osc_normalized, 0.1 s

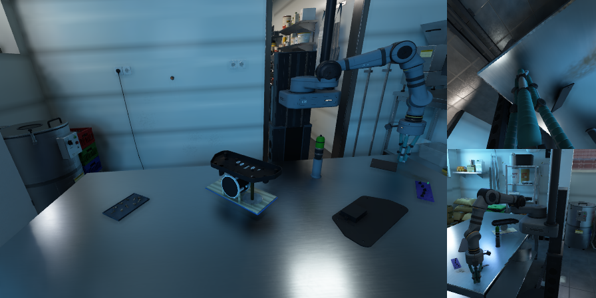R 335 435 16, 0 0 -100, 99 12 0, 12. Base. Camera 1286 -502 512, -93 3 -37, 5 100 -5

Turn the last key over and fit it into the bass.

[0.000, 0.000, 0.000, 0.000, 0.000, 0.000, 0.86, 0.000, 0.000, 0.000]
